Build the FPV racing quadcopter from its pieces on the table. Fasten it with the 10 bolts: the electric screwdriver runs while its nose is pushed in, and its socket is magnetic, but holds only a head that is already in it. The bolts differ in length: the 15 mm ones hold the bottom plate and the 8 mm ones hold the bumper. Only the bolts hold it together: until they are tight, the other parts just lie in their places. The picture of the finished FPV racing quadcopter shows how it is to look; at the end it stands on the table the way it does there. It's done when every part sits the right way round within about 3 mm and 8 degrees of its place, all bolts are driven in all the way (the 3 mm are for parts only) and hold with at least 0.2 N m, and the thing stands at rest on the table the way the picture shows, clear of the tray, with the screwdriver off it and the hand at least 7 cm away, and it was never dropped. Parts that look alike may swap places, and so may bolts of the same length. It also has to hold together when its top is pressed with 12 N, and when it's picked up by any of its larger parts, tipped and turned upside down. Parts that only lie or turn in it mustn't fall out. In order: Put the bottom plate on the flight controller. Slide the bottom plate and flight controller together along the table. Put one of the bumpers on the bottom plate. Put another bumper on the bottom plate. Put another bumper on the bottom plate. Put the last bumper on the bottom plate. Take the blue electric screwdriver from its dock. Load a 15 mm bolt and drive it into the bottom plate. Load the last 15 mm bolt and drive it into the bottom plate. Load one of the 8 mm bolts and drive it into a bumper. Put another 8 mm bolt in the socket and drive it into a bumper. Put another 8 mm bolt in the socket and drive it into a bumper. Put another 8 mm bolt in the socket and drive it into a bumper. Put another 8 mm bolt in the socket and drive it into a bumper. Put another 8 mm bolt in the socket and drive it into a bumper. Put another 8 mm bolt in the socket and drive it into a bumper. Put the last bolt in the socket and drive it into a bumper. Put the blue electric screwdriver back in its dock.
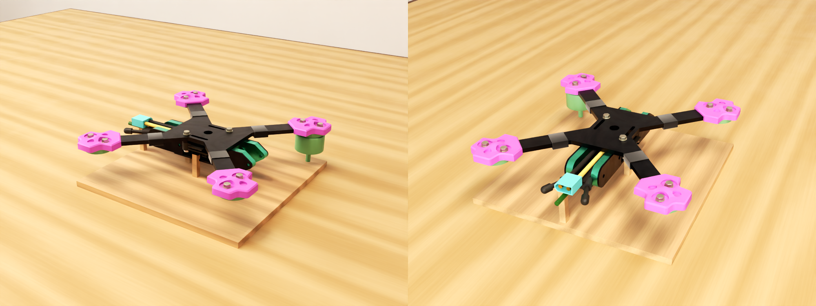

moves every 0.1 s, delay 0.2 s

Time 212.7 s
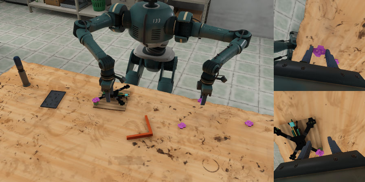C540 R462705484500600501485501401055e422635545 L585710480500600500487500401041e639643532

R473497531 L453499519501479501500e479491473
R470500533 L453499519501479501500
R469500534 L453499520500479501500
R469500535 L454500520500480500500e467493472
R469499536 L453499519500479500500
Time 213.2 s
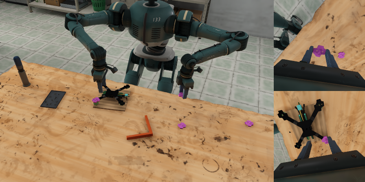C540 R448701500500600500485500401055e404630562 L556708492500600500529500404041e625639515

R470499536e477500540 L454498519500479500500
R469498536 L453499520500479501500
R469501535 L453500520500479501500
R469501535 L453500519500479501500
R470500535 L453500518500479501500
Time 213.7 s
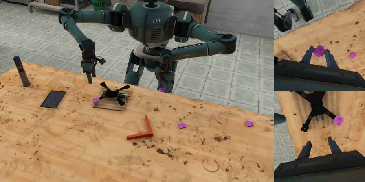C540 R432700518500600500485500401055e393632580 L533707502500600499561499421041e606636503

R475499529 L453500519500479501500e448497489
R482499521 L451501520500479500500
R490500511 L450500520500479500500
R496500504 L452500520500480501500
L455501519500480501500e452501505
